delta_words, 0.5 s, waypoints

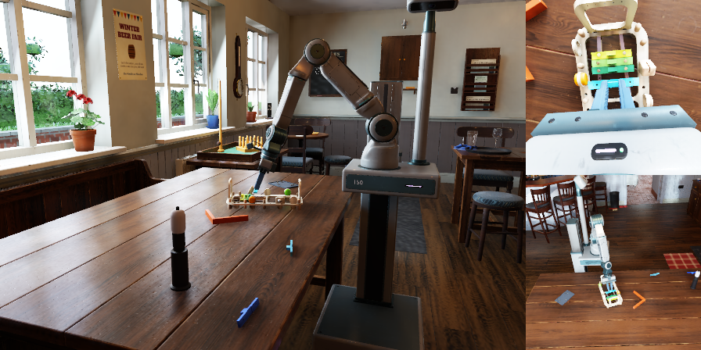R -22 361 1603, -35 94 1, 5 0 100, 17. Base. Camera 444, 0 19 98, 100 0 0

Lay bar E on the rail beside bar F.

R left 4 down 26 tipaway 0 close 4 B500500500
